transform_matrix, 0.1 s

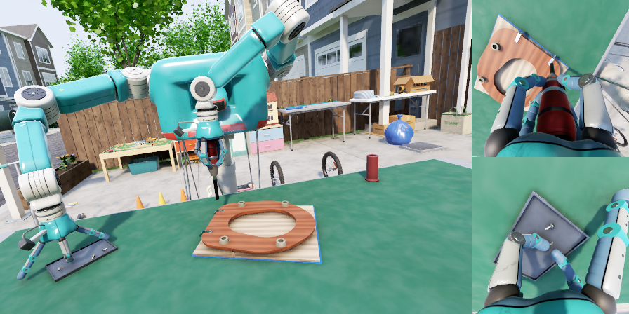R 437 -440 11, -2 2 -100, -82 -57 0, 9, tips 0 -12 111, 96 0 108, 0 11 111, -96 0 108. L 332 -31 187, -1 -3 -100, -48 -87 3, 28, tips 0 24 122, 17 0 122, 0 -17 122, -24 0 122. Base. Camera 1055 -23 382, -96 8 -25, 12 99 -12
right matrix: 0.572 -0.820 -0.019 0.437 -0.820 -0.572 0.023 -0.440 -0.029 0.002 -1.000 0.011; gripper: 0.009; thumb: 0.000 -0.012 0.111; index: 0.096 0.000 0.108; middle: 0.000 0.011 0.111; ring: -0.096 0.000 0.108
left matrix: 0.875 -0.483 -0.007 0.332 -0.483 -0.875 -0.030 -0.031 0.009 0.030 -1.000 0.187; gripper: 0.028; thumb: 0.000 0.024 0.122; index: 0.017 0.000 0.122; middle: 0.000 -0.017 0.122; ring: -0.024 0.000 0.122
base: 0.000 0.000 0.000

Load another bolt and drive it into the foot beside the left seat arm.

right matrix: 0.576 -0.818 -0.012 0.437 -0.817 -0.576 0.021 -0.439 -0.024 -0.003 -1.000 0.003; thumb: 0.000 -0.011 0.111; middle: 0.000 0.011 0.112; ring: -0.097 0.000 0.109
left matrix: 0.875 -0.483 -0.008 0.332 -0.483 -0.875 -0.030 -0.032 0.008 0.030 -1.000 0.189; gripper: 0.012; thumb: 0.000 -0.005 0.104; index: -0.016 0.006 0.099; middle: -0.004 0.017 0.097; ring: 0.017 0.005 0.089
